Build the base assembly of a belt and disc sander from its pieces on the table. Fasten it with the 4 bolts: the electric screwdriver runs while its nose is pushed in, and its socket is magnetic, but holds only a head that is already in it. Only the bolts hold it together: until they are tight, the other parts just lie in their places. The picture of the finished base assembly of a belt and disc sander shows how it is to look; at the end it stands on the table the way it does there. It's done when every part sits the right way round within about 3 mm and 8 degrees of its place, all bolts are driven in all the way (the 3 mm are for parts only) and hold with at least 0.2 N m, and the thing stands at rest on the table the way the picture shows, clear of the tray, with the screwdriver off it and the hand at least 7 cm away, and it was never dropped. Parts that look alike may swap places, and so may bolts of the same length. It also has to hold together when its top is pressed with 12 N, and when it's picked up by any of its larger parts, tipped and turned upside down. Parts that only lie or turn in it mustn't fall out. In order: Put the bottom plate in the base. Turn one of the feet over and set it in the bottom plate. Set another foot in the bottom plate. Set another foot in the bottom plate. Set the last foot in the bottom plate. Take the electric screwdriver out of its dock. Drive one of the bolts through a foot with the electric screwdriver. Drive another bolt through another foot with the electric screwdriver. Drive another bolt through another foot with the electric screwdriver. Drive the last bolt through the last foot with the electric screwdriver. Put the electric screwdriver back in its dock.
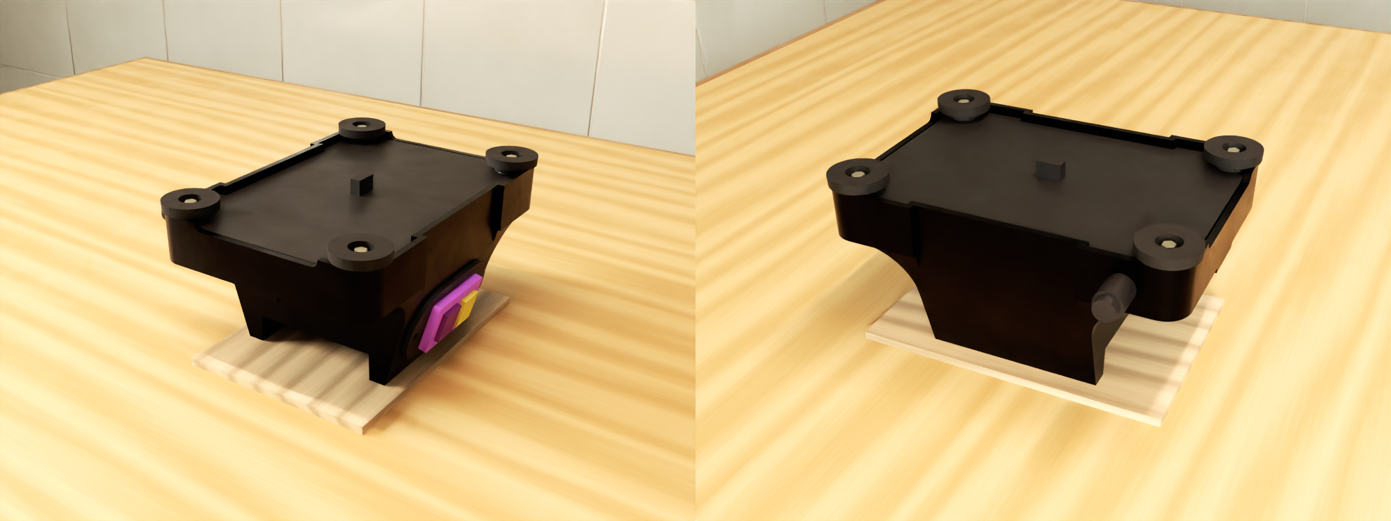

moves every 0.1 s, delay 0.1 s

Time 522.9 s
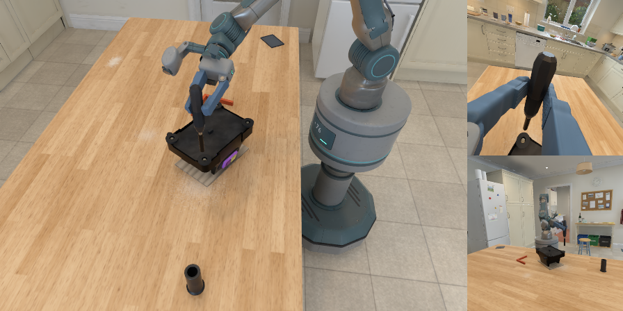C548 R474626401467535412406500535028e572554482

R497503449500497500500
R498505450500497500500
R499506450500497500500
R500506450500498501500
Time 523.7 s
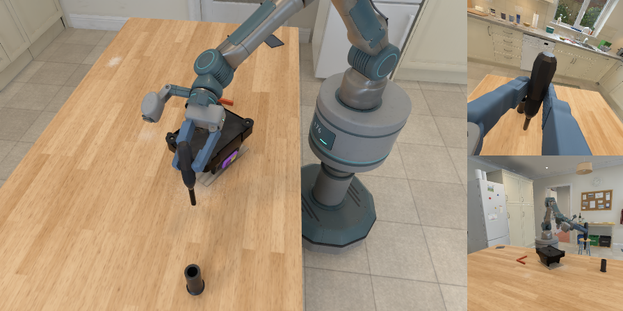C548 R472632356475536410404500527028e560569460

R502507452499498500500
R503508454499498501500
R502510460498498501500
R503513467
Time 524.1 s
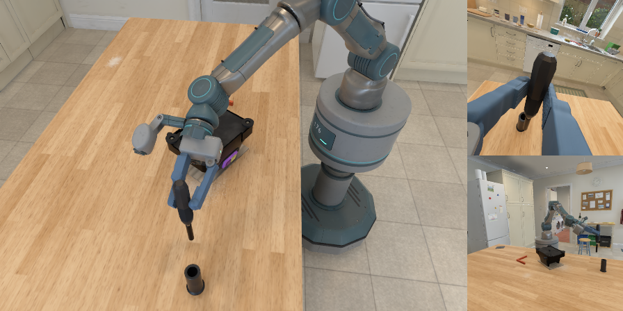C548 R473636335478536409403500523028e556580448

R502517479
R502518489499500500500
R501515497
R501512500
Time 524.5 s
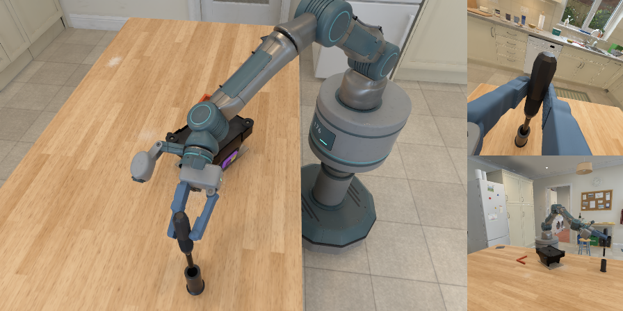C548 R473644326479535409403500522028e554587443

R501506502
R501501502
hold
hold
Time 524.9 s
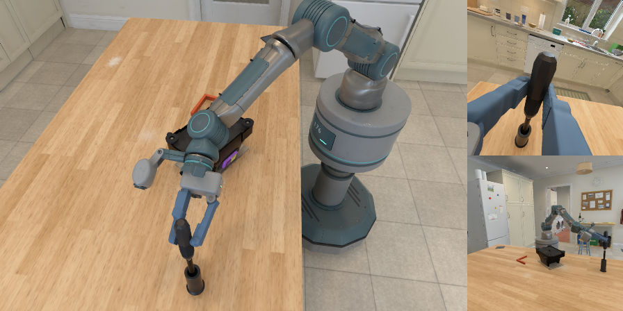C548 R473647326479535409403500522028e554588443

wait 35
R501498502
R501501502
R501504503
R501510503
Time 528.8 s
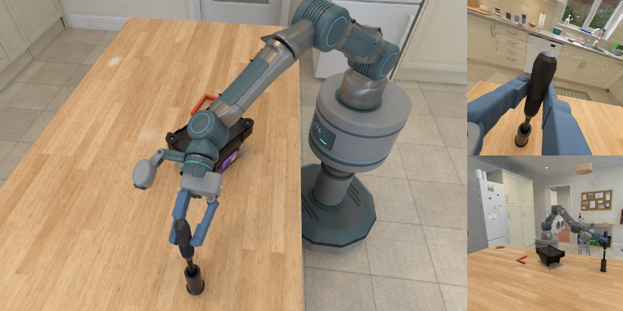C548 R473649326479535409403500522028e553588443

R501515502
R501519501
R501522501
R501524502
